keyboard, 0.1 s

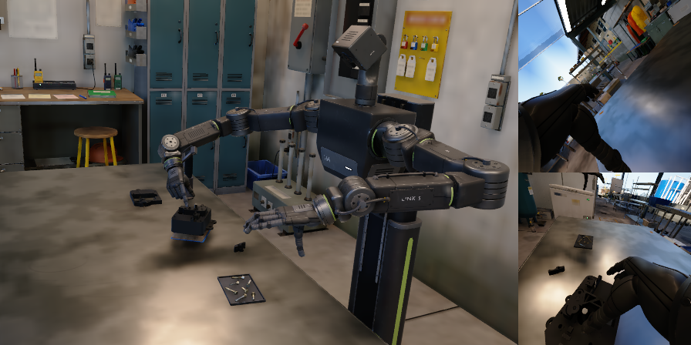R -194 570 1581, 49 87 -4, -8 0 -100, 61, tips 12 -10 103, 13 89 104, 5 37 63, -8 34 55, -18 33 50. L 58 442 980, -42 91 -3, 90 43 6, 81, tips 12 28 93, 18 -106 93, 3 -106 95, -10 -106 92, -25 -102 73. Base. Camera 699, 2 28 96, 100 -6 0

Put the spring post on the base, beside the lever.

R> d3 r1 s2 q1 x7 thumb 0 5 1 index 0 -7 1
